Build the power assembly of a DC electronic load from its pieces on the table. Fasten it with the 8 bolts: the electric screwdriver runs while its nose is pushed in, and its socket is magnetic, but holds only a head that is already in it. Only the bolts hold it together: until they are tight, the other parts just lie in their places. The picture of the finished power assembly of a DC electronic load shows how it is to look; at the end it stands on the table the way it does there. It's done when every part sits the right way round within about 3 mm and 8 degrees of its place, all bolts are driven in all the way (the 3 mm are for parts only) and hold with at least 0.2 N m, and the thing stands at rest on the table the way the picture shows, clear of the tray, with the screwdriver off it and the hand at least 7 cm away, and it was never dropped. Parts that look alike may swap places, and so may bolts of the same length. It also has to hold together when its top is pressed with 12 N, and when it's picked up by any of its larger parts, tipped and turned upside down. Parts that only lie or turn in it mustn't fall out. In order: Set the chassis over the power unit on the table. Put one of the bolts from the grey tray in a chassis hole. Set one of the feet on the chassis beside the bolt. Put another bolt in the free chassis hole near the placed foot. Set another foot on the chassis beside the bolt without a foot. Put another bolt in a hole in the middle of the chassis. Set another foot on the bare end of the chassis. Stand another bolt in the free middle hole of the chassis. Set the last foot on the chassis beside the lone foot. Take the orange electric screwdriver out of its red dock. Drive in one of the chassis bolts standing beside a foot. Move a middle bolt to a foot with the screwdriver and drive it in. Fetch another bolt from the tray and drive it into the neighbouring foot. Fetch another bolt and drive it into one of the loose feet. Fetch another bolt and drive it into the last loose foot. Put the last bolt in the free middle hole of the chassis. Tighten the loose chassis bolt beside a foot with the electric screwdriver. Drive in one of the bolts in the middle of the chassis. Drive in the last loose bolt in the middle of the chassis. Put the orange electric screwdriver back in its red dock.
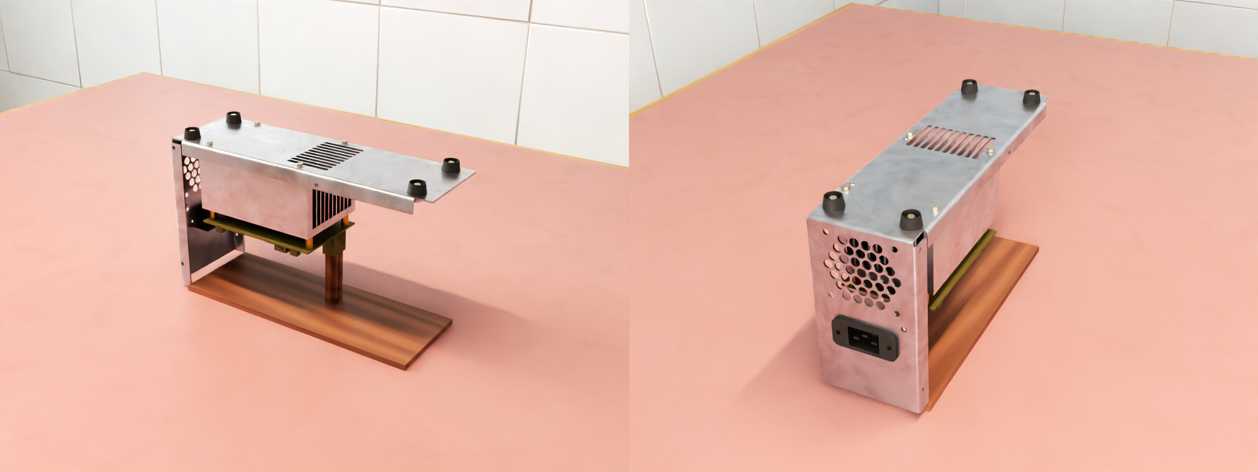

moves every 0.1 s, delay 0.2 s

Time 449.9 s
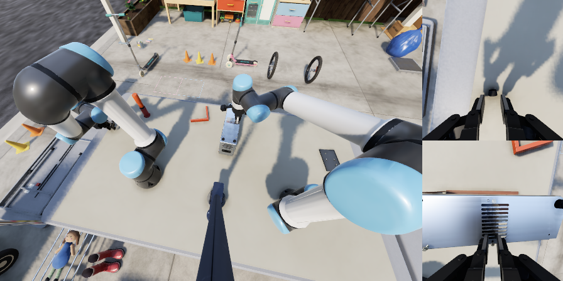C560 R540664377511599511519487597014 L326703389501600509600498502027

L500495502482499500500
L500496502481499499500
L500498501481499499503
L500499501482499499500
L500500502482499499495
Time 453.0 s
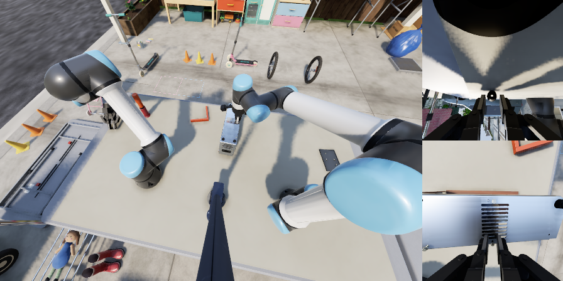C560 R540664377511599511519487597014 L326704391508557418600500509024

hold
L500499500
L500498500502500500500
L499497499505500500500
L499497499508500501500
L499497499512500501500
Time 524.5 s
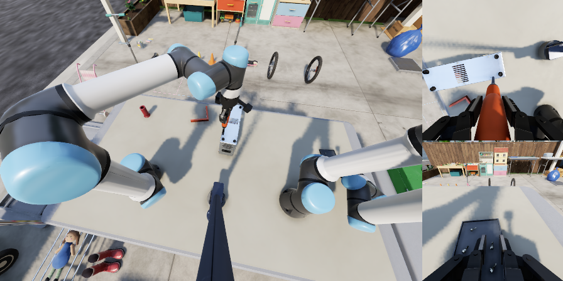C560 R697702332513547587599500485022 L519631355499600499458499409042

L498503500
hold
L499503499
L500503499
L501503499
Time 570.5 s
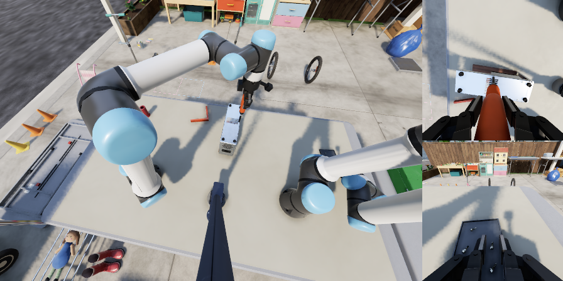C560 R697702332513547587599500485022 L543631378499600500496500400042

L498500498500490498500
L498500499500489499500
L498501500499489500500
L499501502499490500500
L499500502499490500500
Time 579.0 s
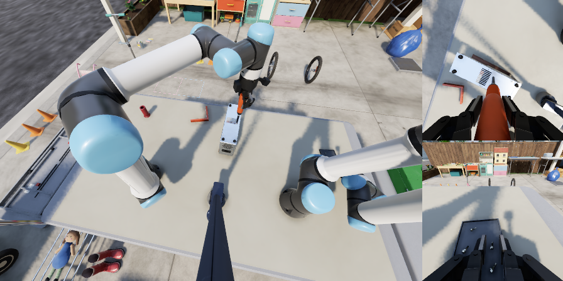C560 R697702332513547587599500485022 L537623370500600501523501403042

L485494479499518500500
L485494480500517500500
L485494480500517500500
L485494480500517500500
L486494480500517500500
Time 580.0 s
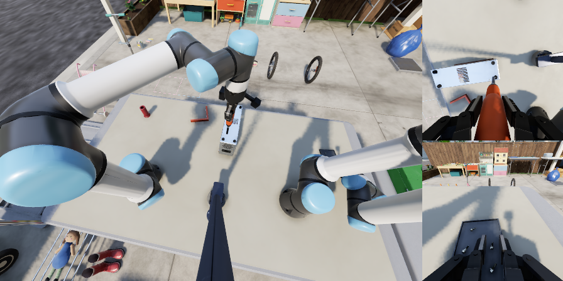C560 R697702332513547587599500485022 L522619348501600500462500408042

L500510499500501500500
hold
hold
hold
hold
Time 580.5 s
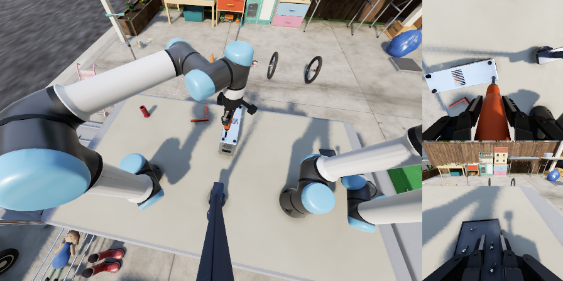C560 R697702332513547587599500485022 L521624347501600500458500409042

hold
hold
hold
hold
hold
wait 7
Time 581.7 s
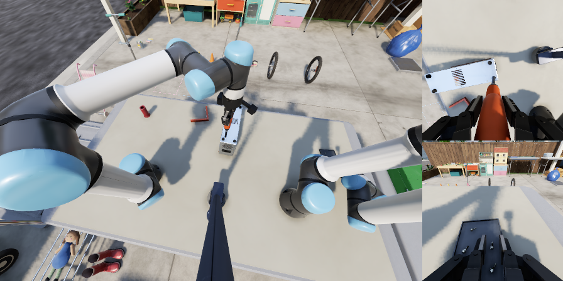C560 R697702332513547587599500485022 L521624347501600500458501409042

hold
hold
hold
hold
hold
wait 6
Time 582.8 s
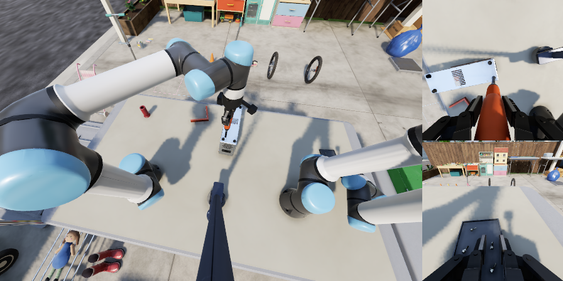C560 R697702332513547587599500485022 L521624347501600500458501409042

hold
hold
hold
hold
hold
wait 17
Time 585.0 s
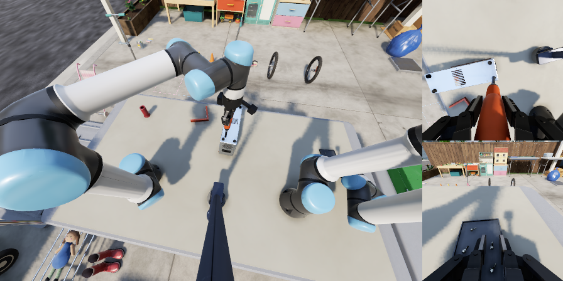C560 R697702332513547587599500485022 L521624347501600500458501409042

hold
hold
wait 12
L499500500
L498501501
L497502501
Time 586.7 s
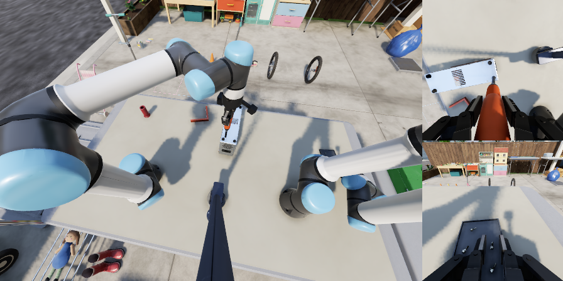C560 R697702332513547587599500485022 L521624347501600500458501409042

L496502502
L496502502
L497503501
L498504500
L498505500
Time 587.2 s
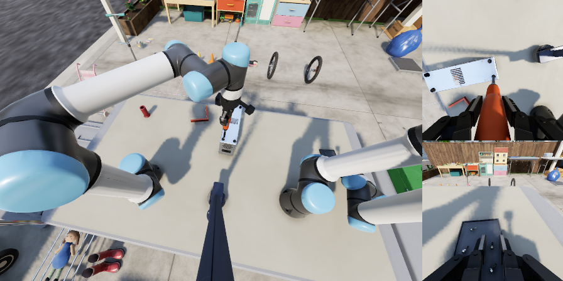C560 R697702332513547587599500485022 L519626348501600500458501409042

L499504500
L500502500
L501501500
L500502500
hold
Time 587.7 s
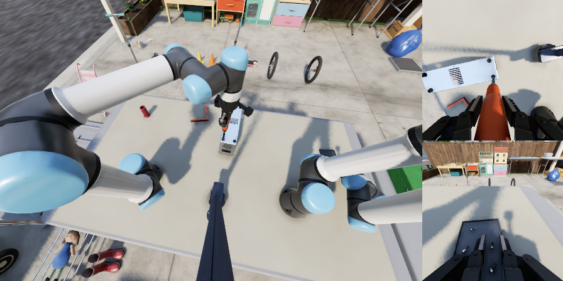C560 R697702332513547587599500485022 L519628348501600500458501409042

L500501500
hold
hold
hold
hold
hold
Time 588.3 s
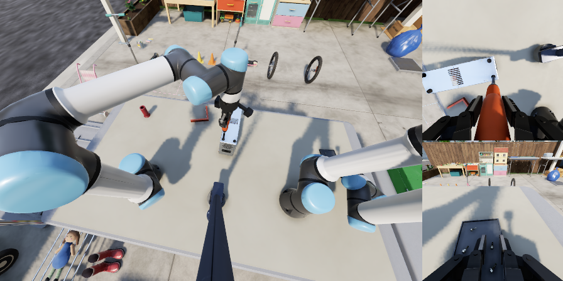C560 R697702332513547587599500485022 L519629348501600500458501409042

hold
hold
hold
hold
hold
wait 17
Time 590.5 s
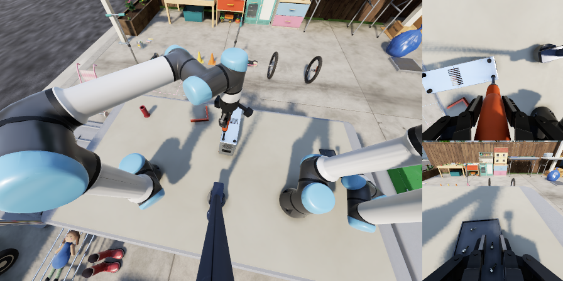C560 R697702332513547587599500485022 L519629348501600500458501409042

hold
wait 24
L499500500
hold
L499501501
L500501501
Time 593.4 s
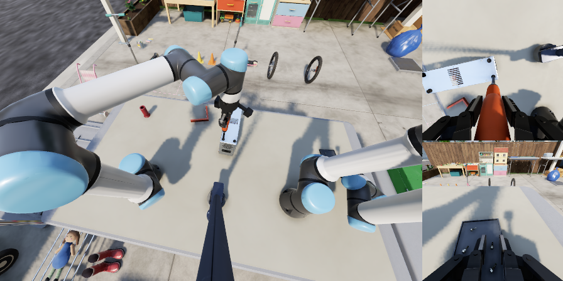C560 R697702332513547587599500485022 L519629348501600500458501409042

L500501500
L500499500
hold
hold
hold
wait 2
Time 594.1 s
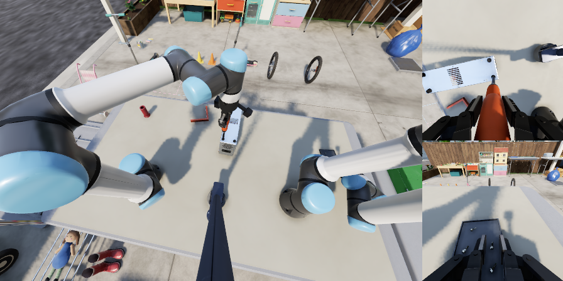C560 R697702332513547587599500485022 L518629348501600500458500409042

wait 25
L500500500
L500502500
L501504500
hold
L500503499
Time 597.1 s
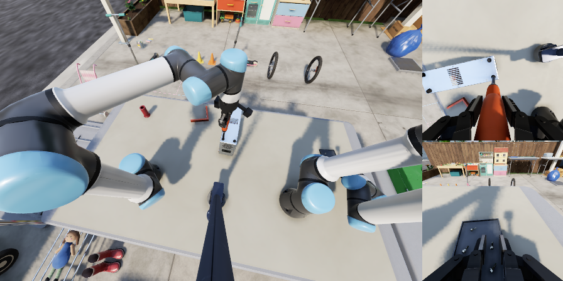C560 R697702332513547587599500485022 L518630348501600500458501409042

hold
L500503500
hold
L500503500
hold
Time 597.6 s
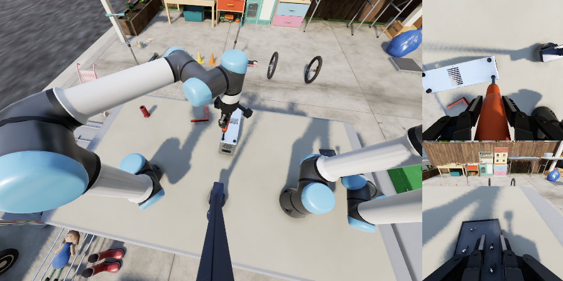C560 R697702332513547587599500485022 L518630348501600500458501409042

L500503499
hold
L501503499
hold
L501504500
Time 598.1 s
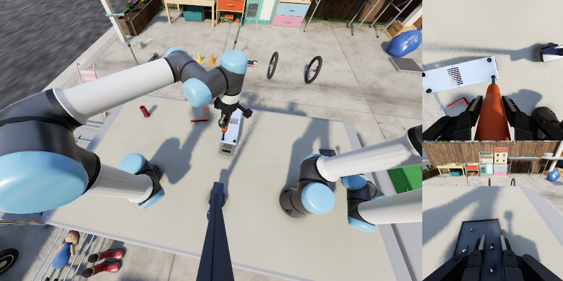C560 R697702332513547587599500485022 L518630348501600501458501409042

L501503501
hold
L500503501
L499503500
L499503500
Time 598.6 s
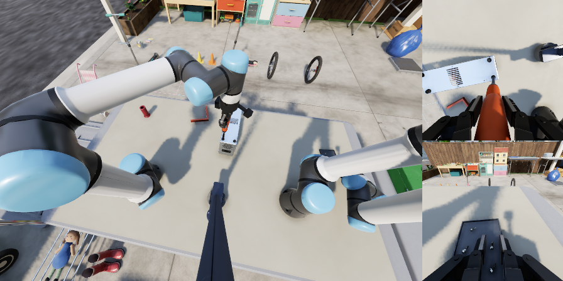C560 R697702332513547587599500485022 L519630348500600500458500409042

L499503499
L500503499
L501503499
hold
hold
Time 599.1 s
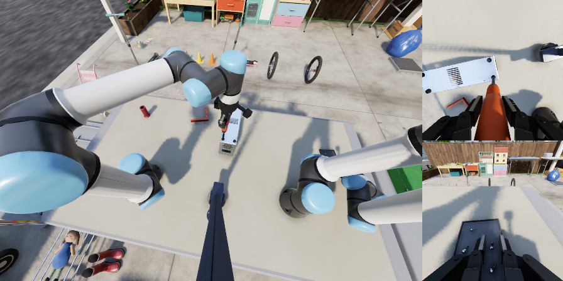C560 R697702332513547587599500485022 L518630348501600500458501409042

hold
hold
hold
hold
hold
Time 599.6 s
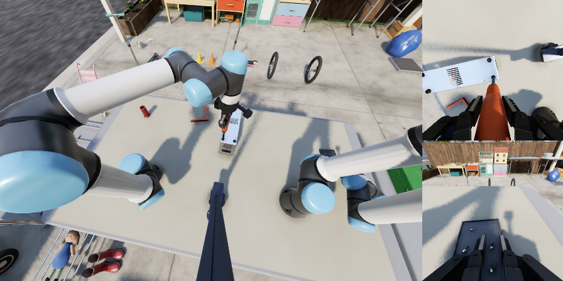C560 R697702332513547587599500485022 L519631348501600501458501409042

hold
hold
hold
hold
hold
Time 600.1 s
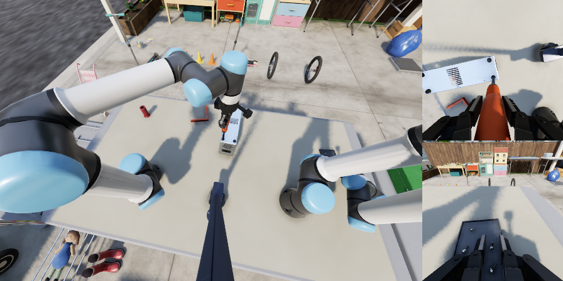C560 R697702332513547587599500485022 L519631348501600501458501409042

hold
hold
hold
hold
hold
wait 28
